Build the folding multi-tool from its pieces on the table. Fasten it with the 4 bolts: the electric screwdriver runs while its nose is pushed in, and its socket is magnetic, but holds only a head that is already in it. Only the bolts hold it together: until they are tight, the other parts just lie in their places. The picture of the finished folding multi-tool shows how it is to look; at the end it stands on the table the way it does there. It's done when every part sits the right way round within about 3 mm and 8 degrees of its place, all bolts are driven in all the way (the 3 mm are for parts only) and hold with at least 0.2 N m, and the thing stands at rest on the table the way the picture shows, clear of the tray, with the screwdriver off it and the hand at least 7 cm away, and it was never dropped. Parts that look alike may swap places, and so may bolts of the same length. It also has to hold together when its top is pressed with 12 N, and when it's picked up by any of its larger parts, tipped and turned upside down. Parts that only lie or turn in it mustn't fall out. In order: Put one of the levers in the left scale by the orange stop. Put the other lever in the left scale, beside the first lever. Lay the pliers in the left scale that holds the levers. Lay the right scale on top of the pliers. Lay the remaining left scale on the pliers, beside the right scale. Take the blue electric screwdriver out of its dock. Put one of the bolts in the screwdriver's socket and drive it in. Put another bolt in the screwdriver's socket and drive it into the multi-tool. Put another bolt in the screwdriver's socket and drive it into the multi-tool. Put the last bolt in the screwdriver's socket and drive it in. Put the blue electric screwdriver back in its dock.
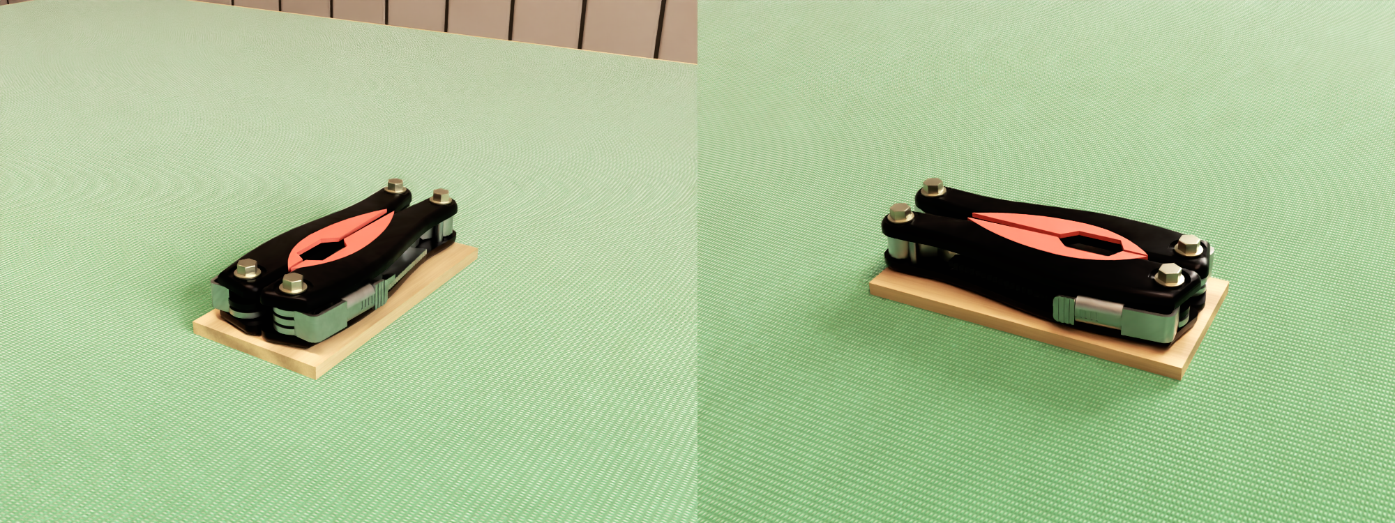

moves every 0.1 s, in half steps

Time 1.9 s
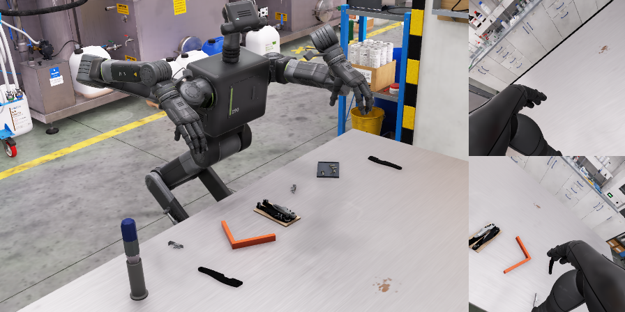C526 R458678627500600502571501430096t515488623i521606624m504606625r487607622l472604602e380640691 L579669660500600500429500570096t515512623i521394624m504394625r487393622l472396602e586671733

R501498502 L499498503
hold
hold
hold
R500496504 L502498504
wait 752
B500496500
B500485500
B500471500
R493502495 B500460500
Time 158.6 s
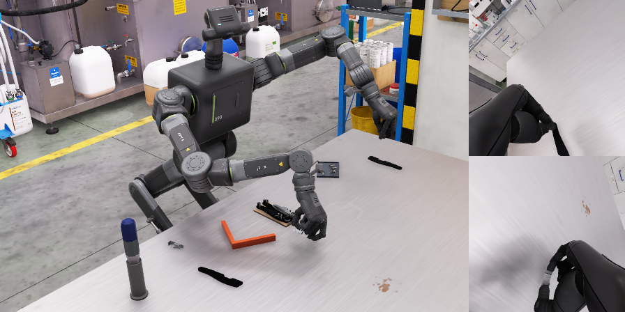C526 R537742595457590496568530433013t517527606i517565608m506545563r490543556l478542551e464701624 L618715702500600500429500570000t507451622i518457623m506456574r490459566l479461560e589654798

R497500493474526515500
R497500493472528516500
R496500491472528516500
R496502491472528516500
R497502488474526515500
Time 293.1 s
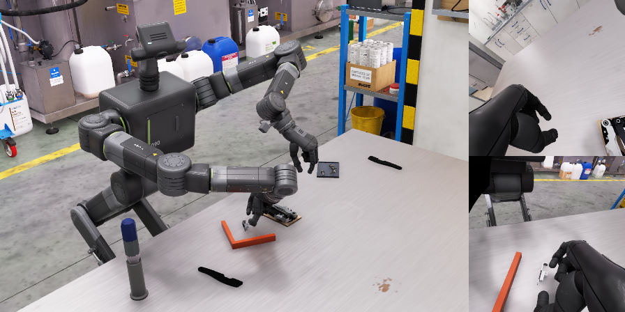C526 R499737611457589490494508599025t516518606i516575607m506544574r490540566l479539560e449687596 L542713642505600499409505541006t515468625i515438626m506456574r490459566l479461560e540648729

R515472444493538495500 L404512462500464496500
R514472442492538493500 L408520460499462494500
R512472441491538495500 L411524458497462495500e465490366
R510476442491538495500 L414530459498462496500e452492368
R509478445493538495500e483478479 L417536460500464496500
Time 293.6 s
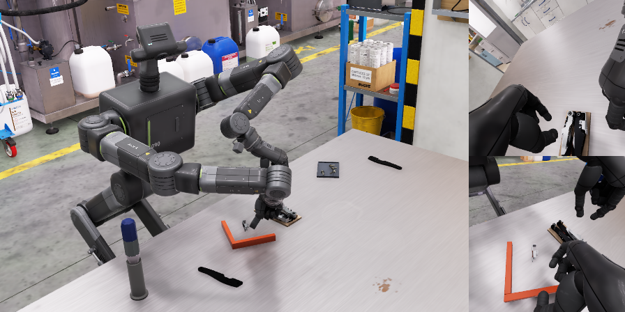C526 R503731597459591498528515595025t516518606i516575607m506544574r490540566l479539560e444683590 L520719632510600501401510509006t515468625i516438625m506456574r490459566l479461560e533643697

R507480446492538493500 L416544465500464496500
R504474445490538494500 L420544467499464494500
R501476446491538495500 L422552471499464494500
R498476445493538495500 L425556474497466495500
R498478445492538493500 L436556478498470496500e455572429
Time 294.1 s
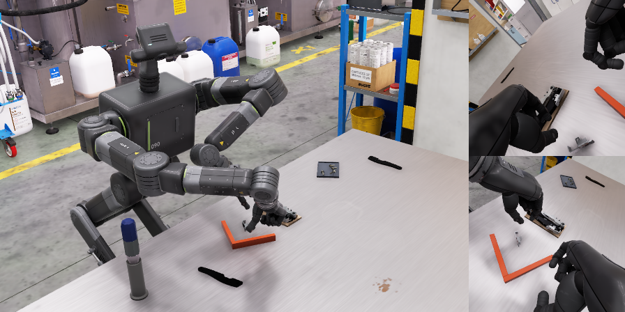C526 R504726583464593505558518579025t516518606i516575607m506544574r490540566l479539560e437679582 L501732624514599504403515479006t515468625i516438625m506456574r490459566l479461560e518653669

R495478444492538493500 L451550481498476496500e469580450
R495476444491538495500 L468538489499484498500e483572470
R494476445491538495500 L483522497499492498500
R490478447491538495500 L492512502500496500500e500528496
R487476446493538495500
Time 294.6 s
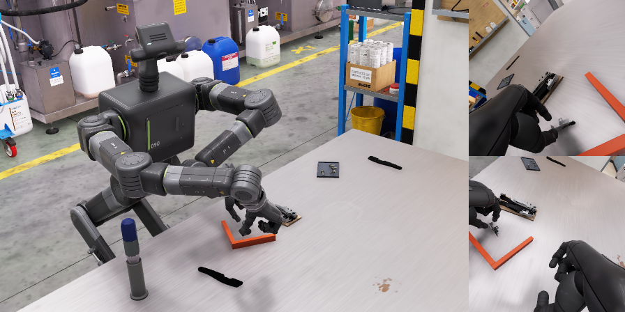C526 R502721569470595509582520554025t516518606i516575607m506544574r490540566l479539560e427675576 L494740622515599505406516469006t515468625i516438625m506456574r490459566l479461560e514667662

R483476446493538495500
R481476447492538493500
R476478450490538494500
R473480453491538495500
R469482455491538495500e443484479
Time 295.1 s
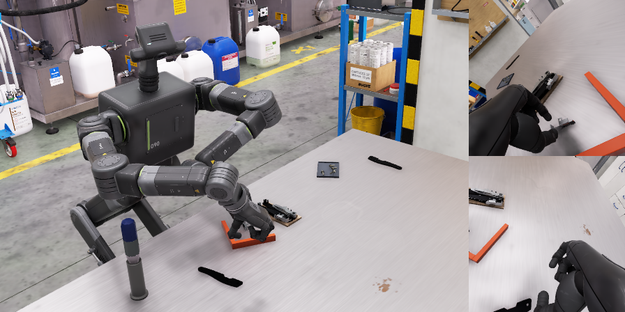C526 R497716555479597512596519522025t516518606i516575607m506544574r490540566l479539560e414672569 L494740622515599505406516469006t515468625i516438625m506456574r490459566l479461560e514668662

R465484455493538495500 L501498502
R460484457493538495500
R457484461491540495500
R453486467491538495500
R450488471491538495500
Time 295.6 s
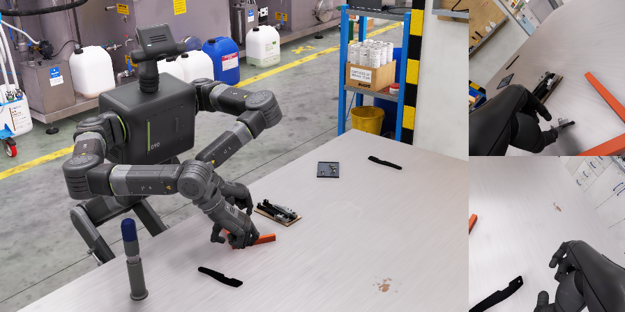C526 R487713545487599511598514488025t516518606i516575607m506544574r490540566l479539560e397669565 L495740622515599505406516469006t515468625i516438625m506456574r490459566l479461560e514668662

R448490476493538495500
R443496479491540495500e428488499
R440498487491538495500
R439500494491538495500
R439506503493538495500
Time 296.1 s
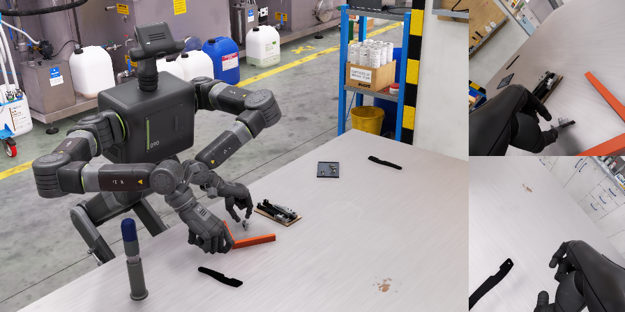C526 R472713540494600507589508454025t516518606i516575607m506544574r490540566l479539560e379667565 L494740622515599505406516469006t515468625i516438625m506456574r490459566l479461560e514668662

R439506507493538495500
R442504513493536495500
R449502514494532496500
R460502513496526497500
R473500509497518499500
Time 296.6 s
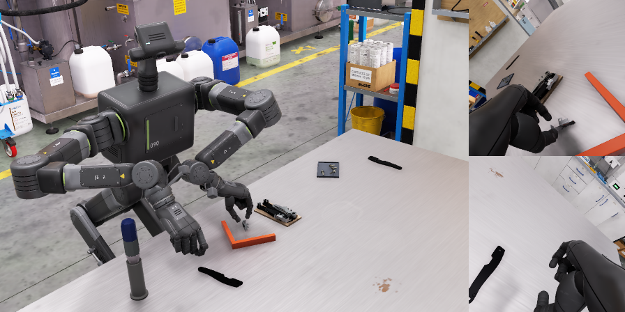C526 R460715543500600502573501431025t516518606i516575607m506544574r490540566l479539560e364668567 L494740622515599505406516469006t515468625i516438625m506456574r490459566l479461560e514668662

R485500505498510501500
R493498503
R497498504500500500500
hold
hold
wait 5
